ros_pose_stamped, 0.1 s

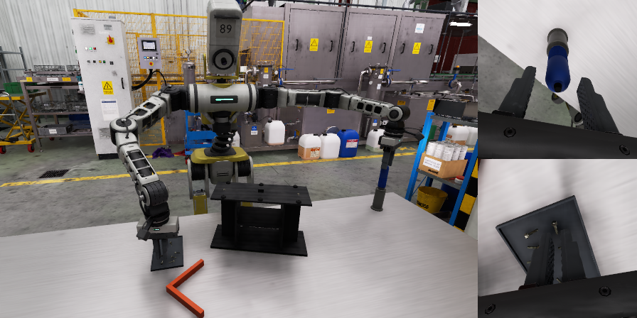R 530 -271 30, 0 0 -100, -14 -99 0, 10. L 393 623 207, 0 0 -100, 50 -86 0, 48. Base. Camera 1197 -186 570, -92 21 -34, 22 97 1
right_pose: {position: {x: 0.5299, y: -0.2708, z: 0.0301}, orientation: {x: 0.997, y: -0.071, z: 0.001, w: 0.001}}
right_gripper: {position: 0.0098}
left_pose: {position: {x: 0.3928, y: 0.6228, z: 0.2070}, orientation: {x: 0.965, y: 0.261, z: -0.003, w: 0.002}}
left_gripper: {position: 0.0478}
base: {forward: 0.0000, left: 0.0000, turn_left: 0.000}

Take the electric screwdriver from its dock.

right_pose: {position: {x: 0.5302, y: -0.2710, z: 0.0216}, orientation: {x: 0.997, y: -0.071, z: 0.002, w: 0.001}}
right_gripper: {position: 0.0099}
left_pose: {position: {x: 0.3929, y: 0.6225, z: 0.1797}, orientation: {x: 0.965, y: 0.261, z: -0.004, w: -0.001}}
